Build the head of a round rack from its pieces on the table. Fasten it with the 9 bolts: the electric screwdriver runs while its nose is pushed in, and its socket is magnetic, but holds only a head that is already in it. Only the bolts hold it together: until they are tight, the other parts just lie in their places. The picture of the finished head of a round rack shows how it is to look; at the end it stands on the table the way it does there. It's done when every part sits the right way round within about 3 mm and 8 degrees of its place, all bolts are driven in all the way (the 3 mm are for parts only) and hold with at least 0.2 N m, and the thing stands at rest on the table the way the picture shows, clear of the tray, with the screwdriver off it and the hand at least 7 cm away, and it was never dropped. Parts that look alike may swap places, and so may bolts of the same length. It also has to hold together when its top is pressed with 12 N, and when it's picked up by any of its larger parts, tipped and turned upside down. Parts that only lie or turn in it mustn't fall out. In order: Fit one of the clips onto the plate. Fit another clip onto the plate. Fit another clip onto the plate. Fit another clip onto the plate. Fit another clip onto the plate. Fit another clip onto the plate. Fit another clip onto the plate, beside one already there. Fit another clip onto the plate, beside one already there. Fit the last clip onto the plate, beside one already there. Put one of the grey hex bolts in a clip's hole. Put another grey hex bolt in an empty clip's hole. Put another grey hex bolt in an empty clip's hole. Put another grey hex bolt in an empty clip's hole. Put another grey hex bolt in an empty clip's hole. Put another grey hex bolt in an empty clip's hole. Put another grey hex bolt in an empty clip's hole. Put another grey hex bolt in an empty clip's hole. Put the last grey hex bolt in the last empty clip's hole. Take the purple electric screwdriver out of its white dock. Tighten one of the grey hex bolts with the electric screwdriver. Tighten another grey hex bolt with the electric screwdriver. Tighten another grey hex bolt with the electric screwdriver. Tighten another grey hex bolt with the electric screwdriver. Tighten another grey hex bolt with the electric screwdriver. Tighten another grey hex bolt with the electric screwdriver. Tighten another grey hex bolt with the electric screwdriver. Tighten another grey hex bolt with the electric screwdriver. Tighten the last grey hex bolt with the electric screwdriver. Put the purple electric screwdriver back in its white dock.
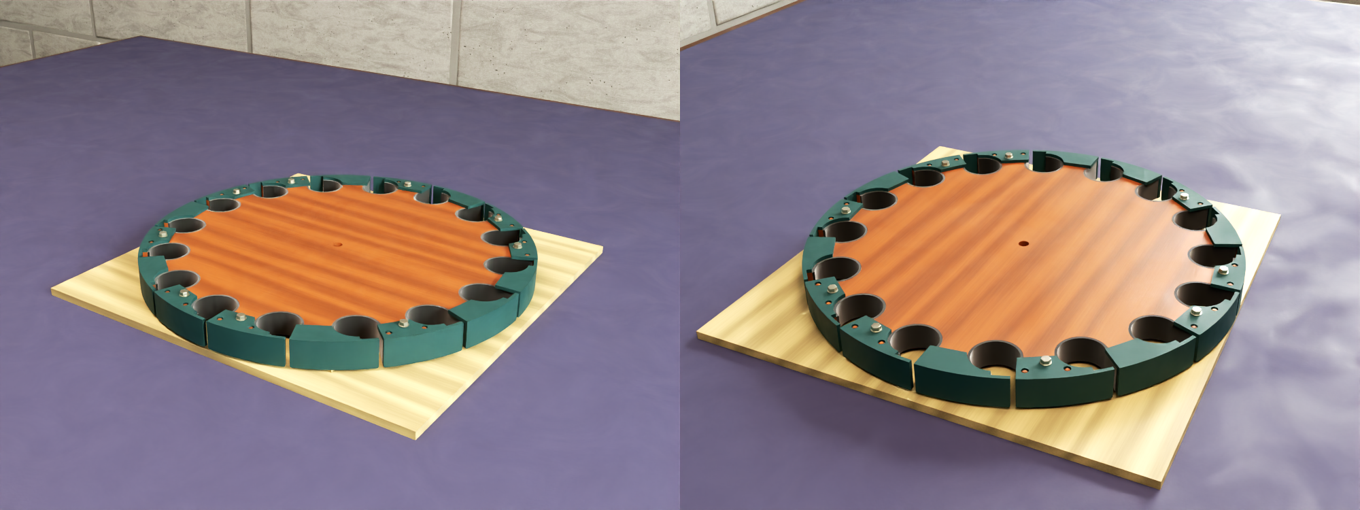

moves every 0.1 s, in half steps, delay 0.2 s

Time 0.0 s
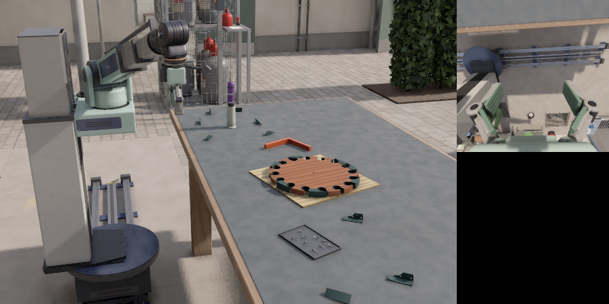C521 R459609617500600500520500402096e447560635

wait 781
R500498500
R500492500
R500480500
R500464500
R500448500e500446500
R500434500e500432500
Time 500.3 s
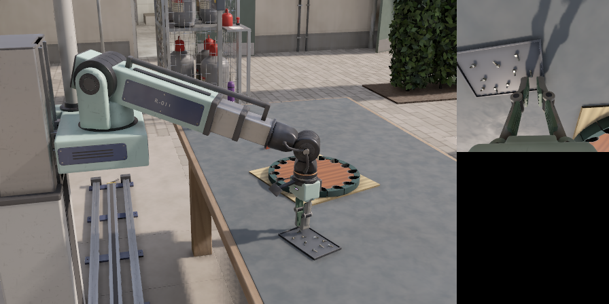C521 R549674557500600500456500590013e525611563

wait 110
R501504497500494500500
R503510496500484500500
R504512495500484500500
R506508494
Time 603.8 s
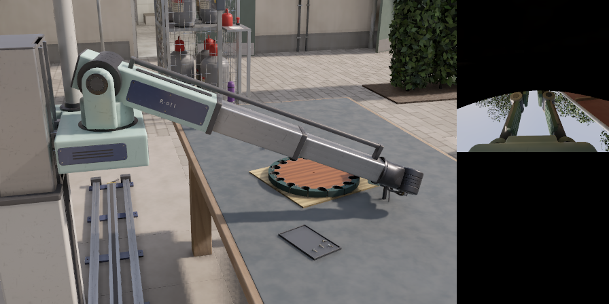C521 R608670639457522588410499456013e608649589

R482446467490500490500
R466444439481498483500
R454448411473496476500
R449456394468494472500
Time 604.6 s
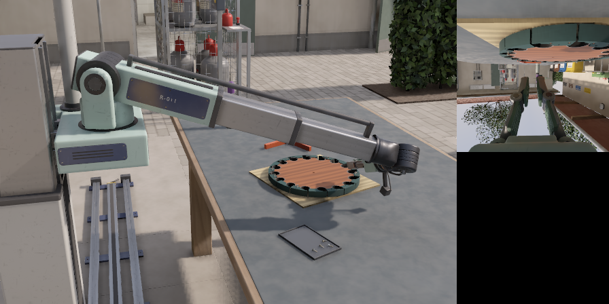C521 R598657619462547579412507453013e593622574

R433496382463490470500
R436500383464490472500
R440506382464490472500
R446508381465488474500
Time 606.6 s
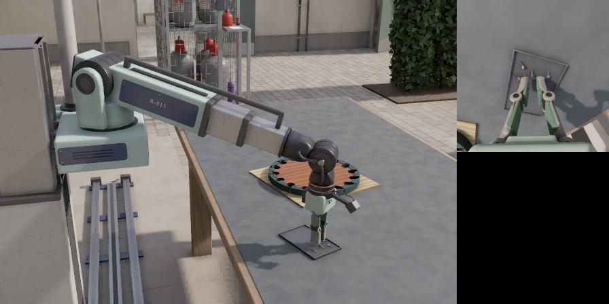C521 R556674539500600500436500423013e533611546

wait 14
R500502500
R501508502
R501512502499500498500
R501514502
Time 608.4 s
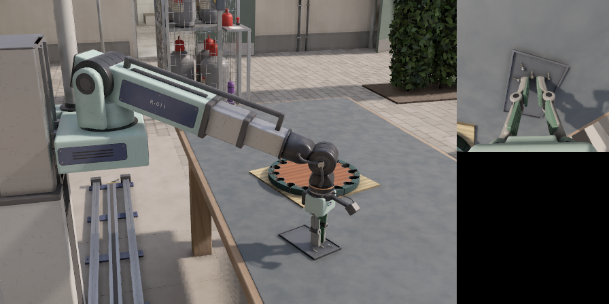C521 R556675539500600500436500423013e533612546

R498512501
hold
R500504500500500500487
hold
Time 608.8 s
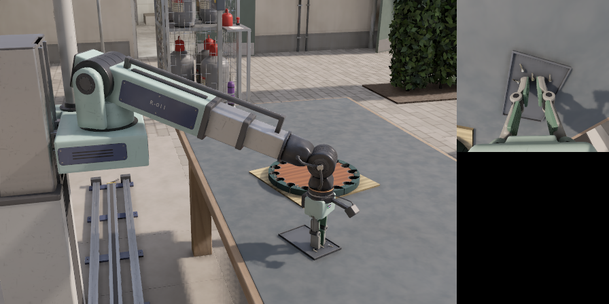C521 R556677540501600500436500423013e532613546

hold
hold
R500500500
hold
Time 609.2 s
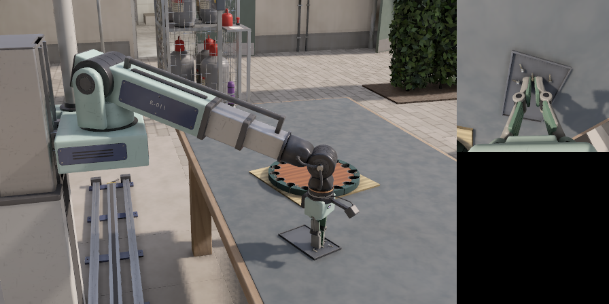C521 R556677540501600500436500423006e532613546

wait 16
R500498500
R501480502
R502460508505502502500
R507440526517508507500
R515430549533516509500
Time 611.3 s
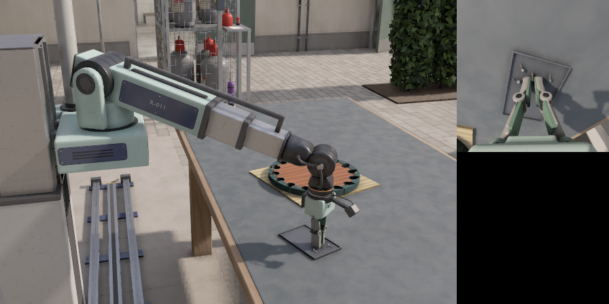C521 R556674540501600500436501423006e532611546

R527430574547522515500
R536436594556528519500
R541446608559528525500
R545456615561528528500
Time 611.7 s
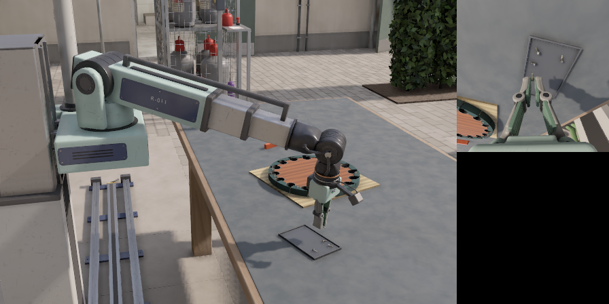C521 R560663550495597522428512432006e539603544

R547462618560526531500
R549468622560526531500
R549478622559524534500
R547488623559524536500
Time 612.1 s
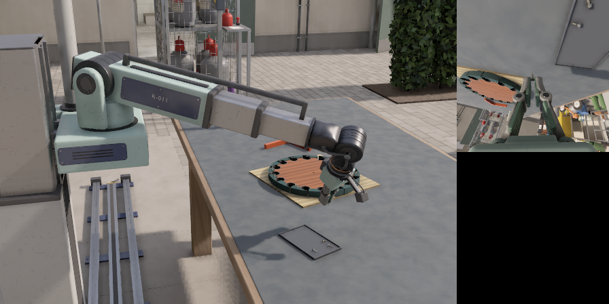C521 R567656569486583554416519450006e551605545

R543498625558522539500
R541506628558520539500
R539512629559518541500
R537522626558514543500
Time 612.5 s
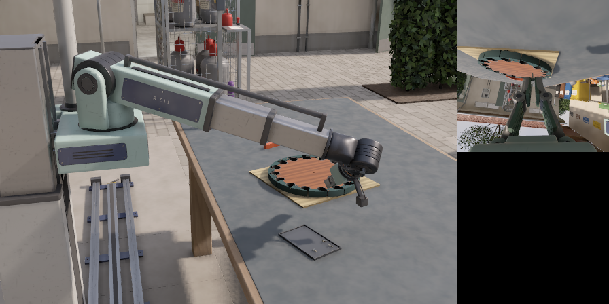C521 R575655589480558579407514466006e562616549

R532540604552512540500
R522554577541508532500
R513560545525506521500
R506554524
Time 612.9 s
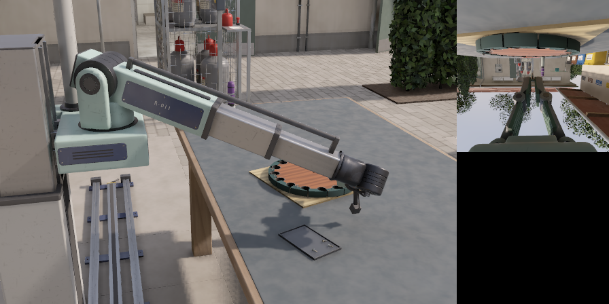C521 R580660607477527593403501475006e570636558

R503538510
hold
hold
hold
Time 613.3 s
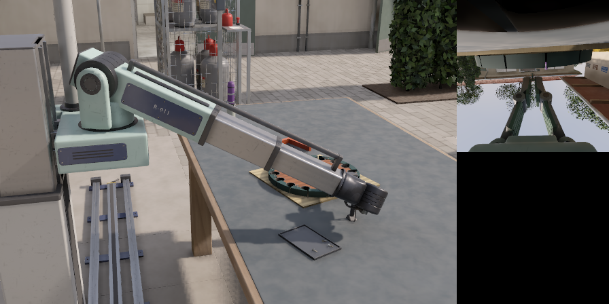C521 R581667610477521595403498477006e571646559

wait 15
R498504501501498502500
R498506501502498504500
R498508501
R500506500
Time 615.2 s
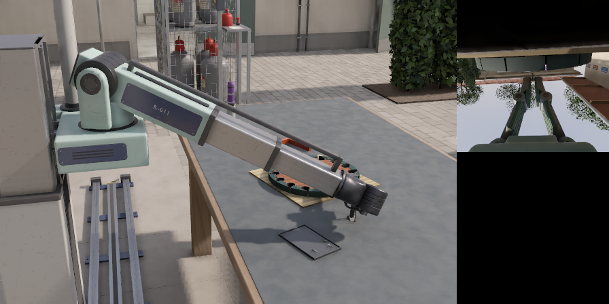C521 R581668610476521595403498476006e571646559

R500508500
R500510500
R500512500
hold
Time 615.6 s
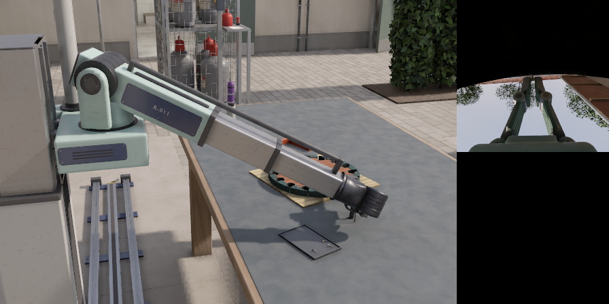C521 R581669610476520595403497476006e571648559

hold
hold
hold
hold
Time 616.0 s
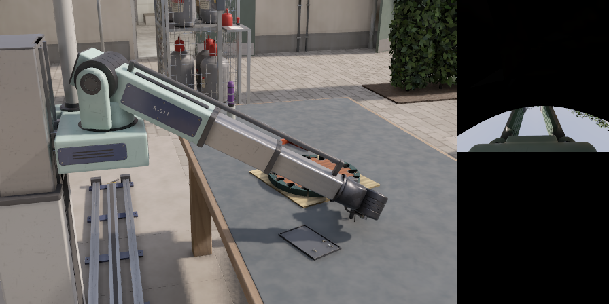C521 R581670610476520595403497476006e572649559

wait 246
R500500500500500500515
R500500500500500500507
hold
hold
hold
R502488499499500498500
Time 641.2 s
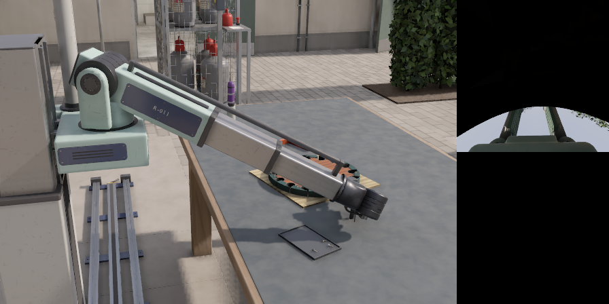C521 R581670610476520595403497476013e572649559

R504468495497500495500
R509452488489498481500
R513444477479494466500
R518448470469490448500
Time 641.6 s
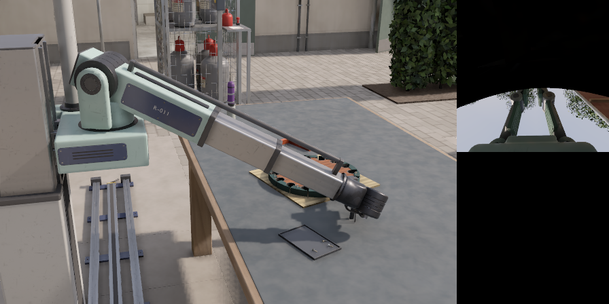C521 R581667610476521595403498476013e572644559

R525454466464486438500
R527460467459480434500
R527466467458476432500
R526468465459470434500
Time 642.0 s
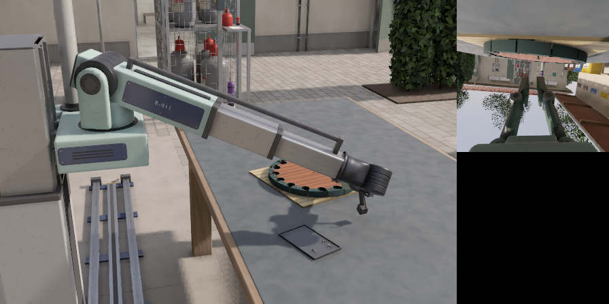C521 R584659605480543588407521469013e572625559

R524470461460466435500
R527472458459460438500
R528474455460456440500
R526474452461452442500
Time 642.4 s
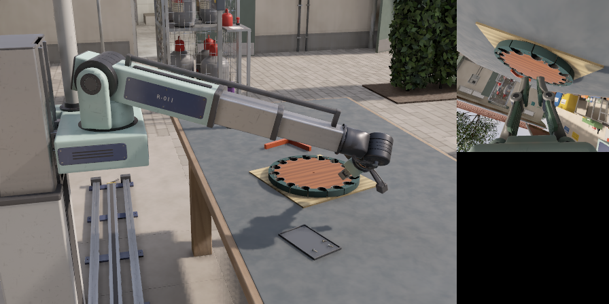C521 R589653599488568572427543447013e571608562

R524472448461448446500
R523470446462444448500
R525474445462442452500
R526476443464438456500
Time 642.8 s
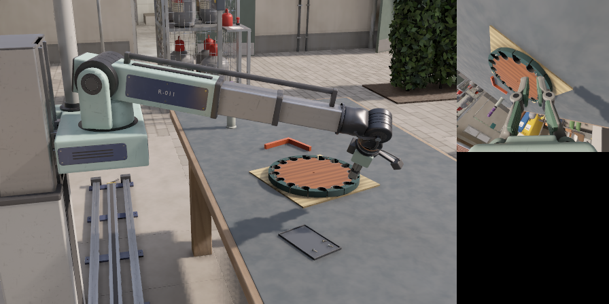C521 R592649591496585552461547421013e570596564

R524478439466434459500
R521478434468432463500
R514480431467430465500
R510484426468428467500
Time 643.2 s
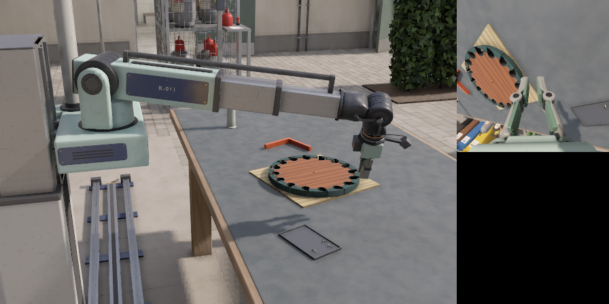C521 R596645582504594534504534406013e569589564

R504486425469428469500
R495492425468426472500
R486498425468426474500
R477504426467426477500
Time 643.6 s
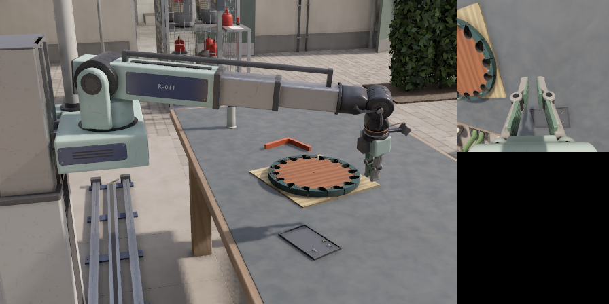C521 R597643569511597520546513412013e566586561

R469510426467426477500
R458514432465426478500
R447516438462426477500
R440518444459428479500
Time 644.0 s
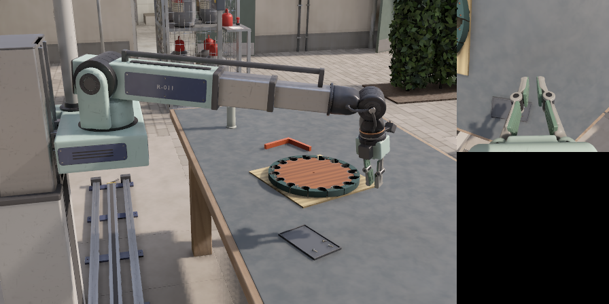C521 R593644557518598508579490439013e557586556

R434520447454430479500
R432524451451432481500
R428526453449436482500
R428530460446438484500
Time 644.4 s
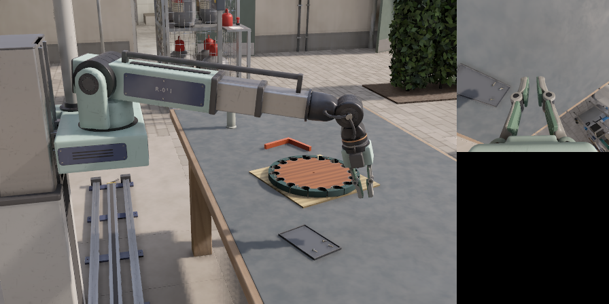C521 R583647547530595495593470480013e541591555

R426536470441440484500
R428540473437444485500
R429540475435448485500
R431538474433452486500
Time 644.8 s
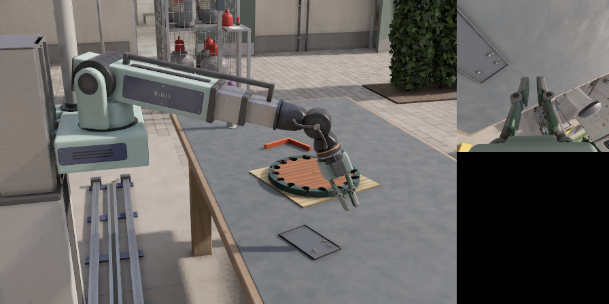C521 R572652540543588479589462524013e522599559

R435538477432458489500
R442538482433464491500
R449536487441470492500
R458534491449476494500
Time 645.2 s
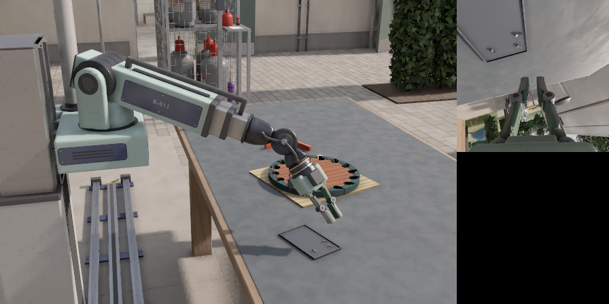C521 R560659535557573461575473560013e504611564

R464532492457482496500
R469536494462486498500
R472540495467490498500
R477546496476492497500
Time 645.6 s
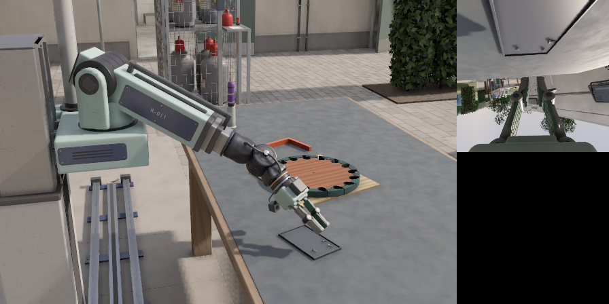C521 R553664533565557450566490575013e495621567

R485550497
R492542498
R496528497498500501500
hold
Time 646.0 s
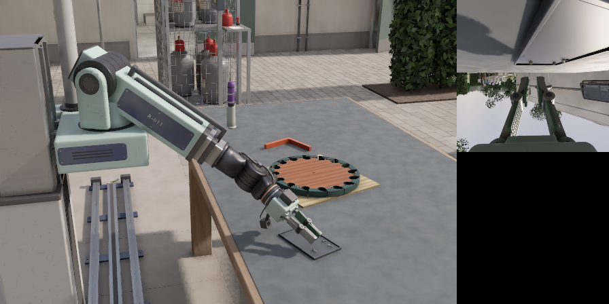C521 R550671533568550446562499578013e491630568

hold
hold
hold
hold
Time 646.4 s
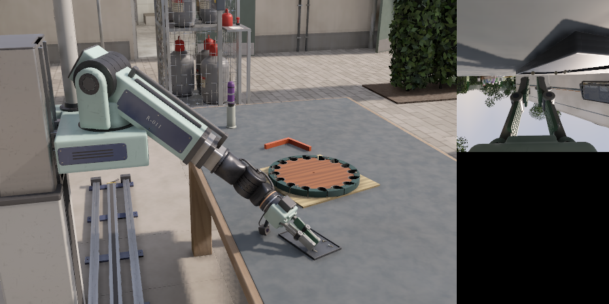C521 R550674533568550446562500578013e491632568

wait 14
R502500499500498500500
R504502498501494502500
R505506497502492504500
R504508498
R502510499
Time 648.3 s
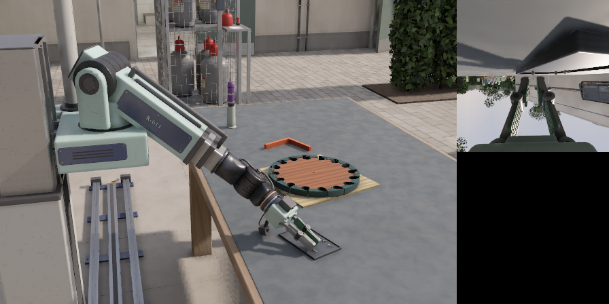C521 R550674532569550447561500579013e491632567

R500510500
R500508500
hold
R500502500500500500487
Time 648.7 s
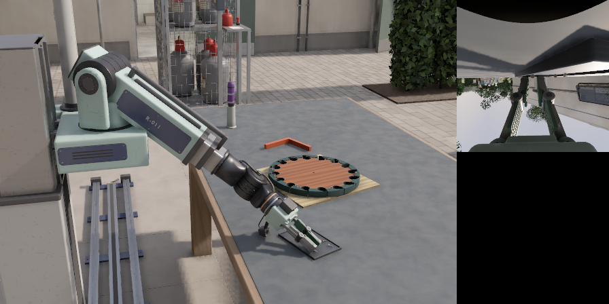C521 R550676532569551449559500580013e492633567

hold
hold
hold
hold
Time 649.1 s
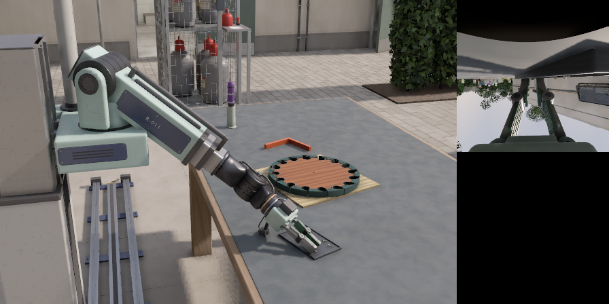C521 R550676532569551449559500580006e492633567

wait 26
R501494502
R502476504
R505458513501500502500
R514448533506500506500
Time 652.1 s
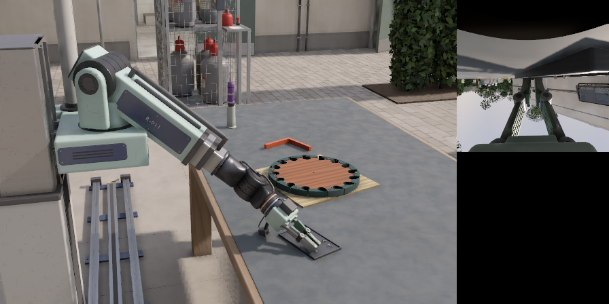C521 R551675533569551449559500580006e492632567

R525448555510502510500
R535452572517502514500
R540458590522502515500
R544464606527504520500
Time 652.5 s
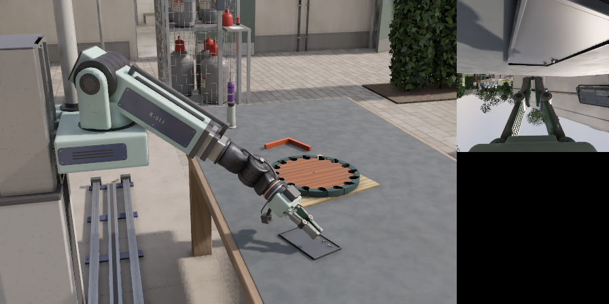C521 R554667539566557451560499580006e495622572

R546468621529504523500
R543472629530504525500
R538474632532504526500
R534476632531504524500
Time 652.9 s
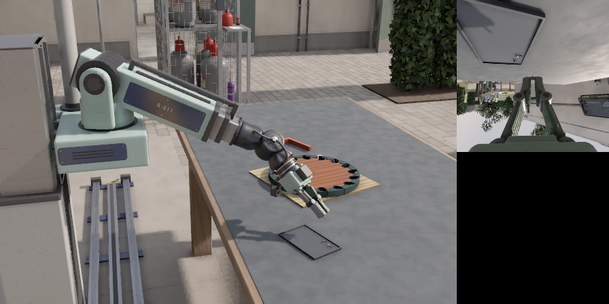C521 R561661558557571459563495578006e506612583

R529476632530504525500
R527476633528506526500
R526478634528506526500
R523482633528506526500
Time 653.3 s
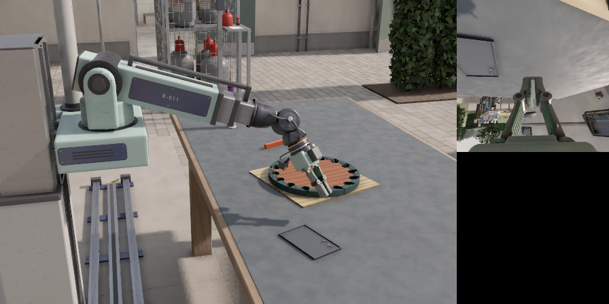C521 R566657580545584470566491575006e517603595

R516488633528508526500
R505494634528508526500
R496498634528508526500
R489498634526508527500
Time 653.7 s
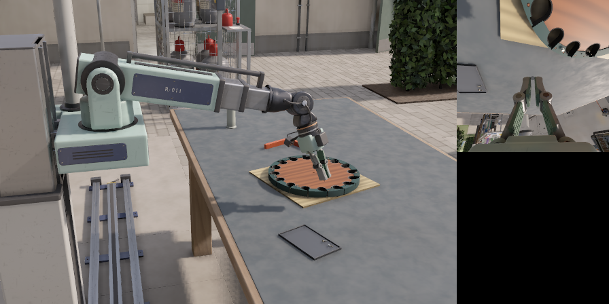C521 R569654602531593483570490571006e528597608

R484498632526508527500
R479500632526508527500
R473504629525508529500
R467506627525510529500
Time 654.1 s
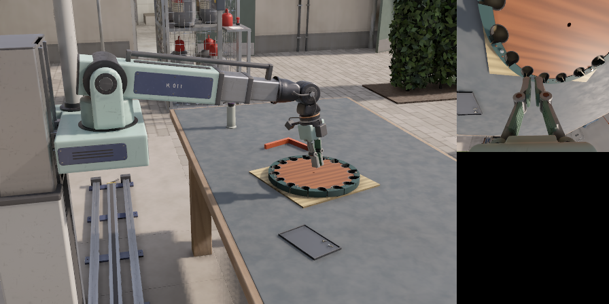C521 R567654624517599496574490566006e534594621

R464510625525510529500
R458516623525510529500
R454520623525510529500
R451524623525510532500
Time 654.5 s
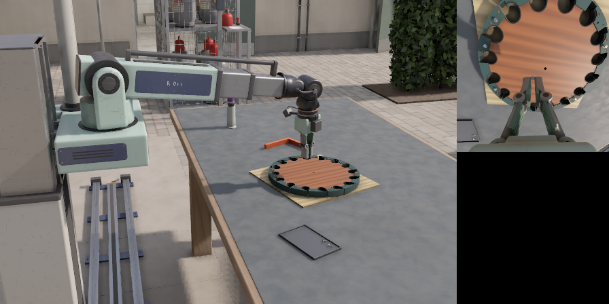C521 R561655645500600510578494562006e538595632

R451530614524508530500
R459544600519508526500
R471554575515506519500
R485556547
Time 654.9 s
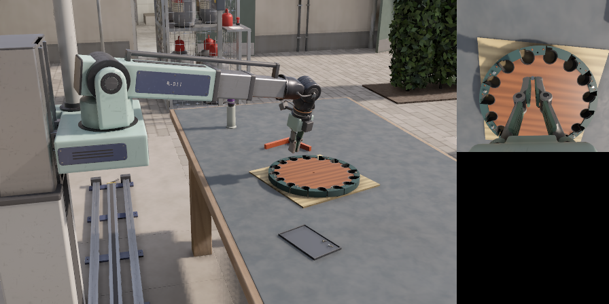C521 R553660665485596523581499558006e540601643

R494548522
R498530505
hold
hold
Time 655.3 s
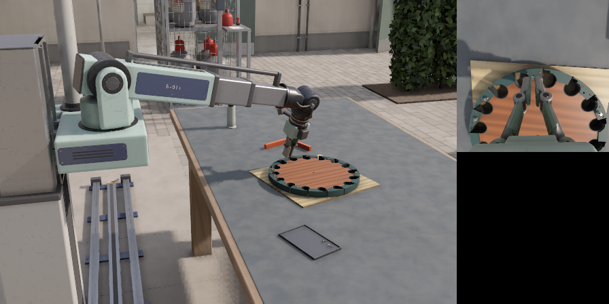C521 R551667671481594527582501557006e541608646

hold
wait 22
R503504501501500502500
R503506501502500504500
R503508501
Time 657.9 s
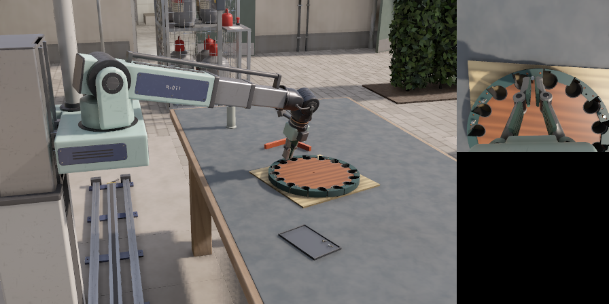C521 R551668671481594527582501557006e541609646

hold
R502504499
R502504499
R500508500
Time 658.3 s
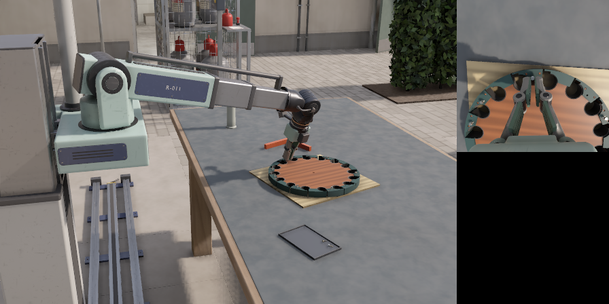C521 R551669671479594528582502557006e542610646

R500510500
hold
R500506500
hold
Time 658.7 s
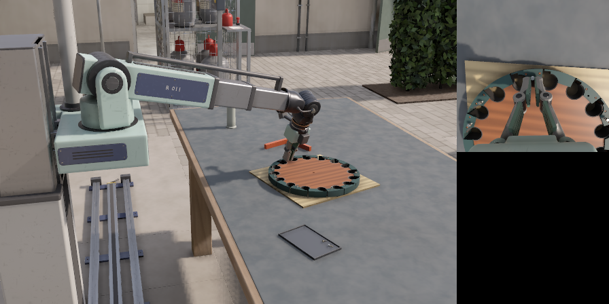C521 R552670671479594528582501557006e542611646

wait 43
R500500500500500500514
R500500500500500500507
R500498500
R499482498
